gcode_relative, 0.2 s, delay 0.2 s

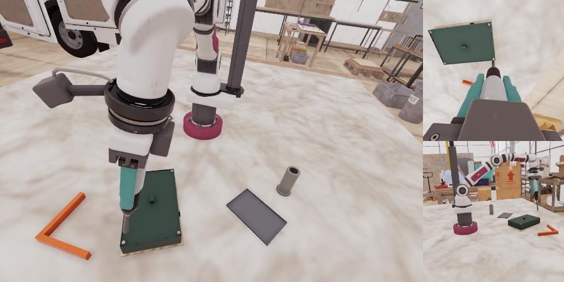R 533 14 997, 5 -21 -98, 97 26 0, 34. Camera 697 155 1258, -78 -12 -62, -23 97 10

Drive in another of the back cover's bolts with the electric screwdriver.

G91 G1 X0.6 Y-3.4 Z-4.0 A0.5 B0.2 C0.0 S0.0
